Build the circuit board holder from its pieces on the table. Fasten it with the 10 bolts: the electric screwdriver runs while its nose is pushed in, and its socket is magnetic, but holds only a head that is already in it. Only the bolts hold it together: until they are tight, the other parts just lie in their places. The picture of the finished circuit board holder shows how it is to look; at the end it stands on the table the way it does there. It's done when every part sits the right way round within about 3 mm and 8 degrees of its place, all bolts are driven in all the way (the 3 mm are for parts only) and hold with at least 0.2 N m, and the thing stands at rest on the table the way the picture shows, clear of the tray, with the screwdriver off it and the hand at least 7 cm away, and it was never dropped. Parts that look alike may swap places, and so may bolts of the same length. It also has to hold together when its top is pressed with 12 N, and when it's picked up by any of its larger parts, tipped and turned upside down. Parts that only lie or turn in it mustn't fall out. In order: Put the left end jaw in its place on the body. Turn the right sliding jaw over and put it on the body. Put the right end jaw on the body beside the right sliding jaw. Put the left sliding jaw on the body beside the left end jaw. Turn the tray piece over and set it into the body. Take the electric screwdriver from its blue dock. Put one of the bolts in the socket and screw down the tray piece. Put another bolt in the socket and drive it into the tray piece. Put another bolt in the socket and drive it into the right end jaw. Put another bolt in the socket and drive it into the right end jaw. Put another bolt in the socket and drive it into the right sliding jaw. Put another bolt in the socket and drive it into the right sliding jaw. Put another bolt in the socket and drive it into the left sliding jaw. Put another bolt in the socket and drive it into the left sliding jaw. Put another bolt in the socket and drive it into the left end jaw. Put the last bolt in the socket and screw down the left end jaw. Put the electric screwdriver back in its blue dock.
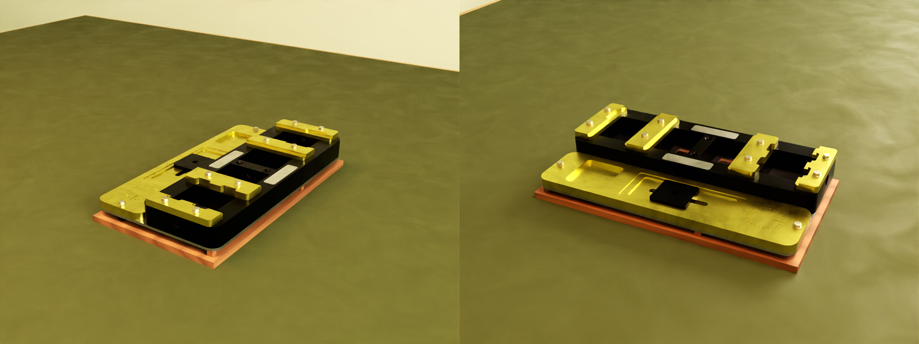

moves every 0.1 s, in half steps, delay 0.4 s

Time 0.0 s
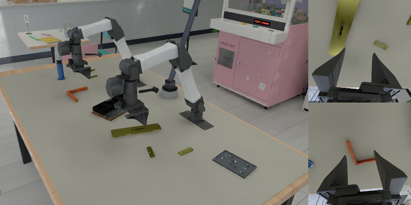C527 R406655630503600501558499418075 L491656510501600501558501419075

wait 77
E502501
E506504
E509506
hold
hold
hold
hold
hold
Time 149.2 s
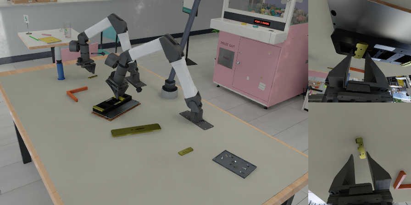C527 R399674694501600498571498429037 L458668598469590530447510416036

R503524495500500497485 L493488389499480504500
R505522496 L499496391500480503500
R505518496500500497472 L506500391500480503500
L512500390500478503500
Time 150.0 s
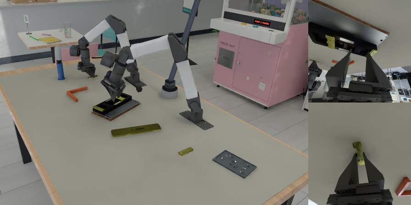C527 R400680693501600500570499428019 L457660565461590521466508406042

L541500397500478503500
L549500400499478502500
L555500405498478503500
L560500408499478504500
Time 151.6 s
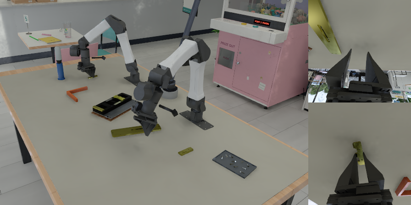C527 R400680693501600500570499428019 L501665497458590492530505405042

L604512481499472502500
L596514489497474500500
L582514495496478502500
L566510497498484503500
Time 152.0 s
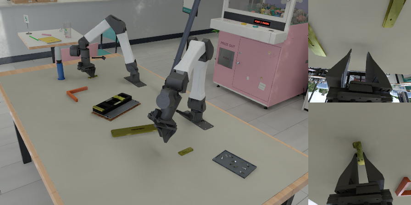C527 R400680693501600500570499428019 L520667490460590483547505412042

L550508499498488503500
L532506500499492502500
hold
L504500501
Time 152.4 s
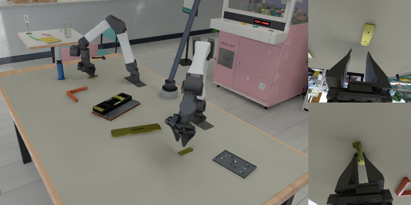C527 R400680693501600500570499428019 L537670488463590477560504420042

hold
hold
hold
hold
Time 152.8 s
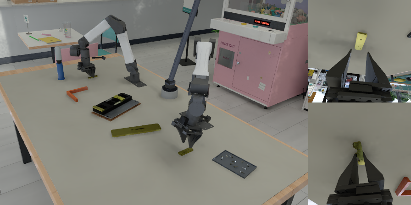C527 R400680693501600500570499428019 L541671488464590476563504422042

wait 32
R502502497
R498482499502500501500
R492458494502496504500
R485436480500490510500
R478424455500480514500
R474426425499468519500
R479438405499460519500
R492446391497456518500
R504448387496456517500
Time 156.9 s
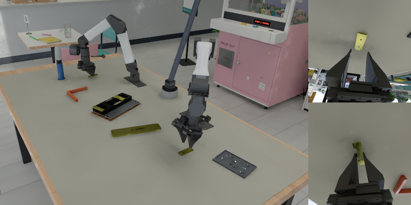C527 R400674691500600500572500431019 L541671488464590476563504422042

R514450390495454514500
R525454393496454512500
R536460391496452509500
R545466392494452508500
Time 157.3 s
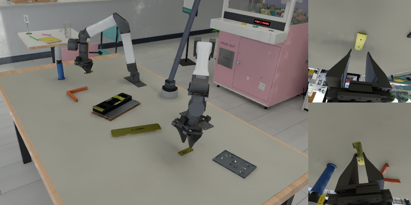C527 R397665673490600498587507451019 L541671488464590476563504422042

R550472398497452505500
R558476404498452503500
R567478405499450502500
R574480410498450503500
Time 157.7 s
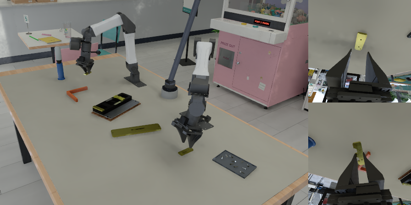C527 R402659653486599492597512478019 L541671488464590476563504422042

R577482415498452503500 L500498500
R584488423500452500500
R593500431504450498500
R600506439507450497500
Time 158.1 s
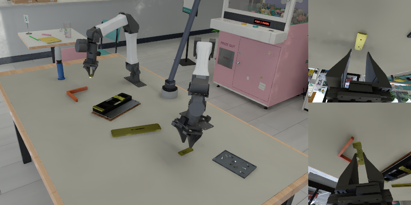C527 R414657635489599487599512508019 L541671488464590476563504422042

R605512445510450497500
R607522456512452496500
R611532464518452496500
R611536471520452497500
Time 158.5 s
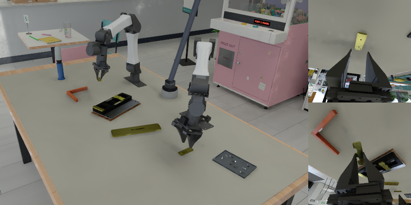C527 R429656620493599485592512538019 L541671488464590476563504422042

R602536481521454498500
R583536490517460500500
R564538499514470500500
R545540502512480501500
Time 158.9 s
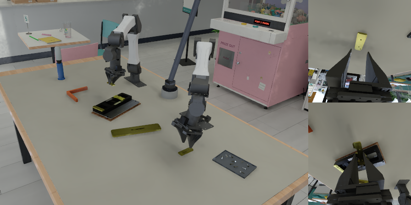C527 R449659611500599489576507564019 L541671488464590476563504422042

R523540506
R508534503
R502522504
hold
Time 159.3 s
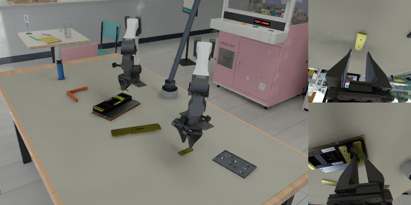C527 R464665609502600498560500580019 L541671488464590476563504422042

hold
hold
hold
hold
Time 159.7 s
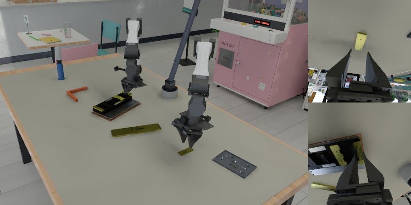C527 R466670609502600500558498582019 L541671488464590476563504422042

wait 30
R499510502
R495512504502502504500
R491516506502504504500
R493516507
R495514504
R494512501
R496514502
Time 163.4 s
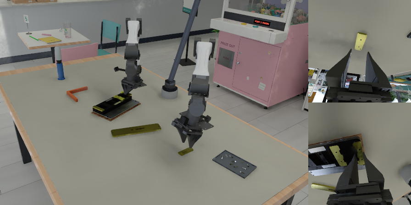C527 R465670609501600500559499581019 L541671488464590476563504422042

R498518503
R499524504504502501500
R500530507506502499500
R500532507507502497500
R498524503504502501500
R494514498502502501500
R492512497
R494512498502502501500
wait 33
R496516499
R498522506506502499500
R500522503
R501520491501500498500
R504516481497498498500
R503516475494498498500
R505516469492496497500
R504514463490496497500
R504514471492496497500
R503514490501498498500
R500510500504498498500
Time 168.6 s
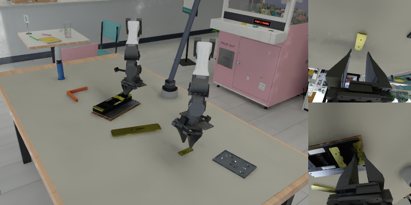C527 R466671609502600500559499581019 L541671488464590476563504422042

R497504500500500497500
R497498498497498498500
hold
hold
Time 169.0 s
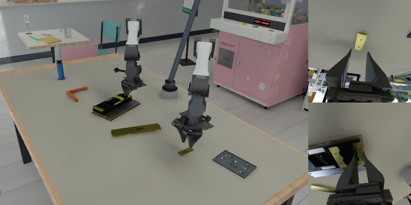C527 R466671609502600501558498581019 L541671488464590476563504422042

R498498499496500499500
hold
hold
hold
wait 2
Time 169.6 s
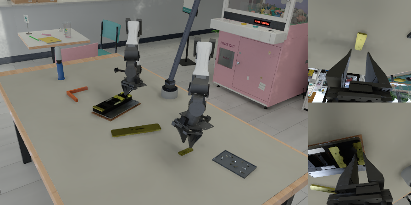C527 R465671609502600500558499581019 L541671488464590476563504422042

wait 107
R498498499498500499514
R498498499498500499512
hold
hold
R498494499 L500502500
R498478496 L498516503500500500500
